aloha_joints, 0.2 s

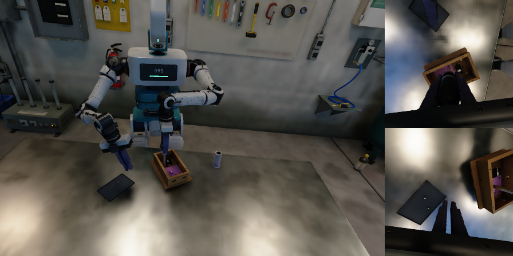R joints 45 29 -34 90 59 -97 46, 536 -164 101, 12 32 -94, 17 93 33, 9. L joints 83 8 -76 73 80 -100 -25, 508 9 186, 0 0 -100, -100 -3 0, 34. Torso joints 360. Base. Camera 1312 -71 855, -80 20 -56, 19 98 9
[1.456, 0.137, -1.328, 1.272, 1.394, -1.753, -0.435, 0.27, 0.780, 0.503, -0.587, 1.564, 1.030, -1.690, 0.794, 0.07, 0.360, 0.000, 0.000, 0.000]

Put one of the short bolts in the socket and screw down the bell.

[1.455, 0.137, -1.327, 1.273, 1.394, -1.753, -0.435, 0.19, 0.833, 0.502, -0.657, 1.502, 1.033, -1.684, 0.536, 0.08, 0.360, 0.000, 0.000, 0.000]
